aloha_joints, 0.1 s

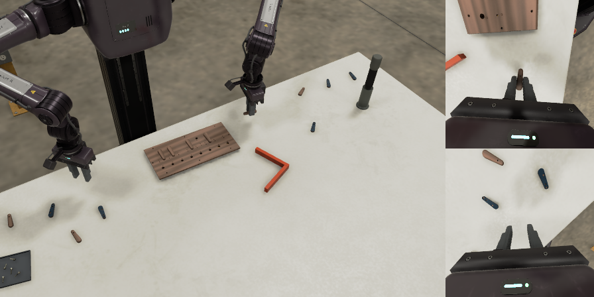R joints 98 73 -115 116 -73 -5 1, 389 -329 92, 0 1 -100, -76 -64 0, 32. L joints 74 70 -94 116 -75 -13 33, 375 297 61, 0 0 -100, -98 20 0, 13. Torso joints 713. Base. Camera 1348 -391 1148, -58 34 -74, 51 86 0
[1.295, 1.225, -1.637, 2.027, -1.317, -0.228, 0.578, 0.12, 1.717, 1.272, -2.010, 2.017, -1.271, -0.089, 0.021, 0.29, 0.713, 0.000, 0.000, 0.000]

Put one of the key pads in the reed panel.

[1.331, 1.083, -1.673, 2.007, -1.333, -0.234, 0.337, 0.00, 1.714, 1.271, -2.012, 2.015, -1.267, -0.091, 0.019, 0.29, 0.714, 0.000, 0.000, 0.000]
